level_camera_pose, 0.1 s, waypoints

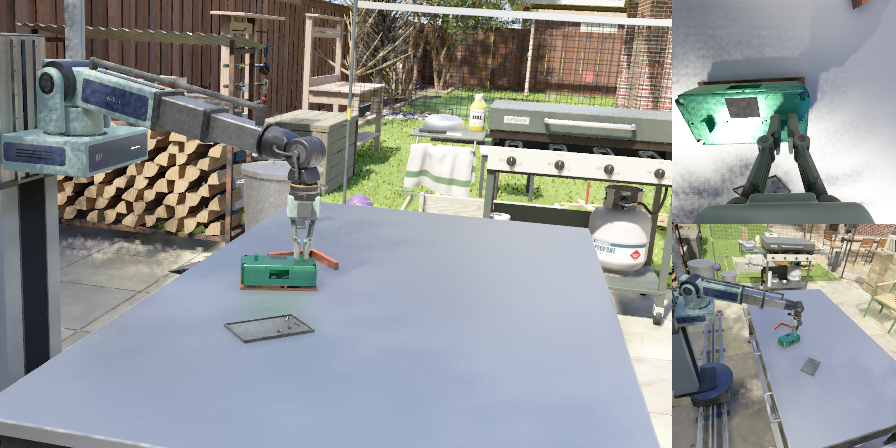R -53 479 1756, 0 100 -1, 99 0 11, 7. Base. Camera 555, 1 23 97, 100 -5 0
R487620689500600499599500511007 B500500500

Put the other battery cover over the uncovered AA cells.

R487620689499600499599501511021
